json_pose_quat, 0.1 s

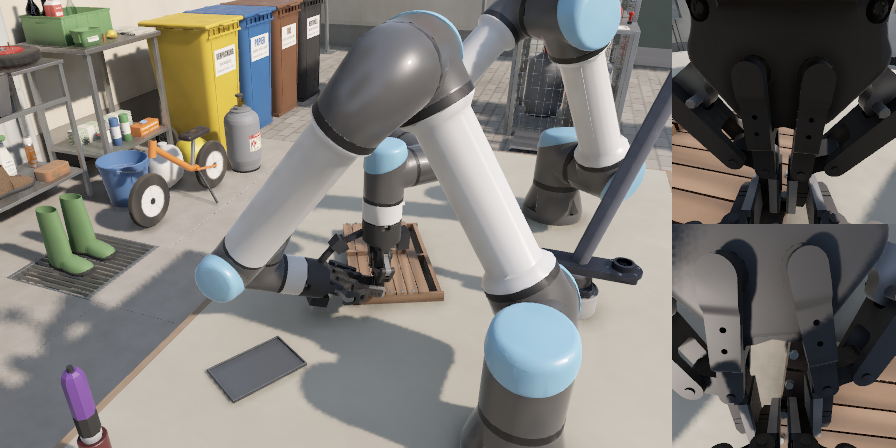R 362 132 812, 2 0 -100, 55 -84 1, 4. L 377 144 807, -74 -58 -34, -61 79 0, 31. Camera 72 1046 1454, 34 -82 -47, -93 -38 -2
{"right": {"position": [0.362, 0.132, 0.812], "rotation": [0.002, 0.958, 0.286, 0.011], "gripper": 0.004}, "left": {"position": [0.377, 0.144, 0.807], "rotation": [0.545, 0.265, -0.773, 0.187], "gripper": 0.031}}

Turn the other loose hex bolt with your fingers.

{"right": {"position": [0.358, 0.131, 0.792], "rotation": [0.003, 0.958, 0.288, 0.006], "gripper": 0.000}, "left": {"position": [0.378, 0.143, 0.807], "gripper": 0.000}}
